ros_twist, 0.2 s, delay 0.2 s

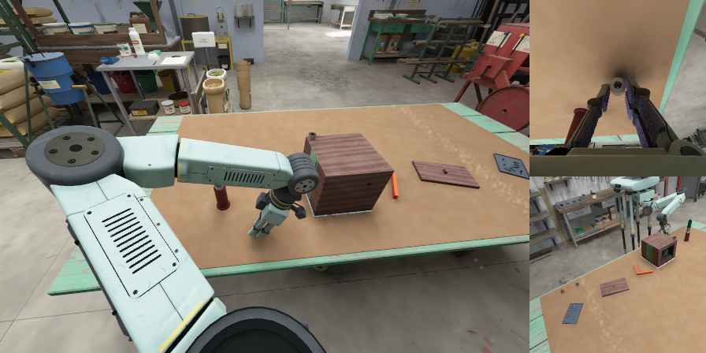R 570 -24 40, 9 39 -92, -98 21 0, 25. Base. Head -6 43. Camera 238 -9 555, 73 -8 -68, -11 -99 0

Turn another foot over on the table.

twist: {linear: {x: 0.002, y: 0.011, z: 0.001}, angular: {x: -0.70, y: 0.16, z: 0.00}}
gripper: {position: 0.000}
cmd_vel: {linear: {x: 0.000, y: 0.000}, angular: {z: 0.00}}
head: {pan: 0.00, tilt: 0.00}
